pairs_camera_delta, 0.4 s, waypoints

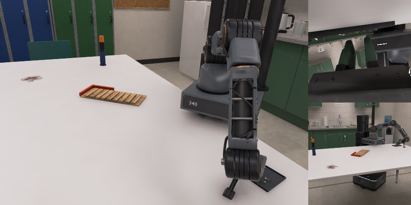R 277 169 693, 41 16 90, -87 -23 43, 21. Base. Camera 469, 3 -91 -41

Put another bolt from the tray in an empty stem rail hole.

position x=-1 y=+2 z=+1 rotation rx=-0.1 ry=+0.2 rz=+0.1 grip=-8 | base forward=+0 left=+0 turn_left=+0.0
